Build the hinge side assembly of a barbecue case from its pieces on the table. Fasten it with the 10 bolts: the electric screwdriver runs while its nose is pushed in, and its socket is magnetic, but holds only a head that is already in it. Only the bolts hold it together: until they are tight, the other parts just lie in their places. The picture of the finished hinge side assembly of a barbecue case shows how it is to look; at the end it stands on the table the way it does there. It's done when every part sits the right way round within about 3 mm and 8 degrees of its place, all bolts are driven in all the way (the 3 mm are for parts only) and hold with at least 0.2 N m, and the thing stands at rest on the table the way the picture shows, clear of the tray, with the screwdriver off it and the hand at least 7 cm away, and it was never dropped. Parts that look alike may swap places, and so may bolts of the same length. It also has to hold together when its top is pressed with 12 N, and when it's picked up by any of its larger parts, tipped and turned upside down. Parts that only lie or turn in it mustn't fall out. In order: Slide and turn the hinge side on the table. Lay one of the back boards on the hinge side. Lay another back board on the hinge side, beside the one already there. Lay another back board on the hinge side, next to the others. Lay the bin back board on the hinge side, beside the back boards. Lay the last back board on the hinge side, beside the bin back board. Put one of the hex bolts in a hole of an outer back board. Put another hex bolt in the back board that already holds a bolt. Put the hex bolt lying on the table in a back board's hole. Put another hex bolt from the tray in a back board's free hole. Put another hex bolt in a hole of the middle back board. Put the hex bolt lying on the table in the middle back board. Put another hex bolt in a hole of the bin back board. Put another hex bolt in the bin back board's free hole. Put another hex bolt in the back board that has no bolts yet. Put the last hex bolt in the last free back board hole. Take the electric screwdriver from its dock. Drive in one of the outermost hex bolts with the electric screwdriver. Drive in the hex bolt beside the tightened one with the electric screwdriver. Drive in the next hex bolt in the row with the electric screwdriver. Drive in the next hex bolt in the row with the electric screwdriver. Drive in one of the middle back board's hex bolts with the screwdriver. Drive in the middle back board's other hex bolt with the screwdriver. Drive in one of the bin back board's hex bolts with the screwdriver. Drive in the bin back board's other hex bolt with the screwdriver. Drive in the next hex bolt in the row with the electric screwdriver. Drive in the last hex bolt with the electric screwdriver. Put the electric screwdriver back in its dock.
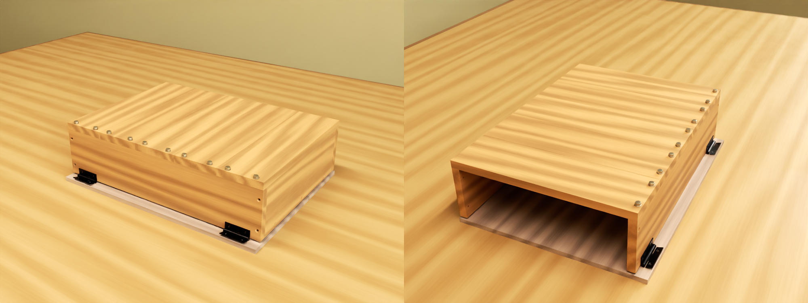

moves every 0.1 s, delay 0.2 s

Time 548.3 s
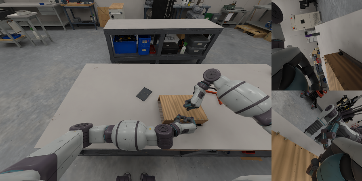C550 R585642335462591515460499408000t547578627i530552580m507550580e653591251 L581639312539536585408508538000t524450633i528434635m509445585e424633286 E500550

L533509499510514503500
L528511504507511502500
L521516507504507501500
L514517509502504500500
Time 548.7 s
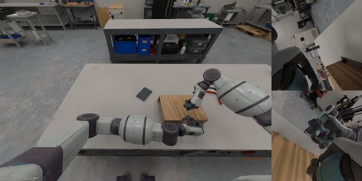C551 R585643335462591515460499408000t547578627i530552580m507550580e653591251 L595642310553526581417498555000t524450633i528434635m509445585e432627295 E500550

L508516508
L504512506
L502508503
L501504501
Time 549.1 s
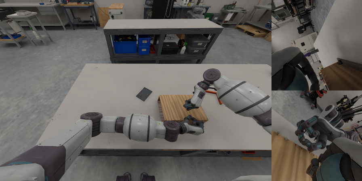C551 R585642335462591515460499408000t547578627i530552580m507550580e653591251 L599648314556524579419497558000t524450633i528434635m509445585e435628295 E500550

hold
hold
hold
hold
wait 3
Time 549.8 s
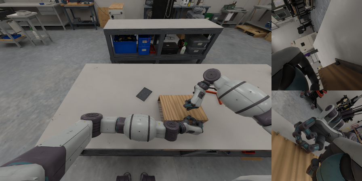C551 R585642335462591515460499408000t547578627i530552580m507550580e653591251 L599649314556524579419497558000t524450633i528434635m509445585e435628295 E500550

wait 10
L501502500
L501503500
L501503500
L500502500
hold
hold
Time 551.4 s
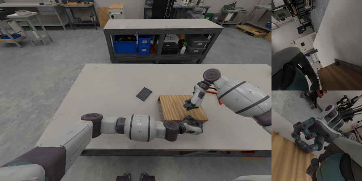C551 R585642335462591515460499408000t547578627i530552580m507550580e653591251 L600650314556524579419497558000t524450633i528434635m509445585e436628294 E500550

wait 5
Lt501499500
hold
hold
hold
